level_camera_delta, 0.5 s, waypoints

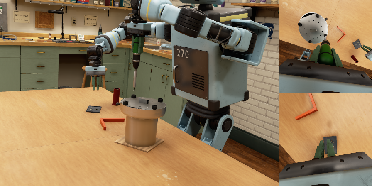R -212 428 1784, 9 97 -24, -99 6 -14, 11. L 3 161 1477, 0 100 1, -65 -1 76, 35. Base. Camera 572, 2 24 97, 100 -8 0

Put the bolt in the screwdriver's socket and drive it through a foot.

R471579570527515507500 L500511501500500500490 B500500500
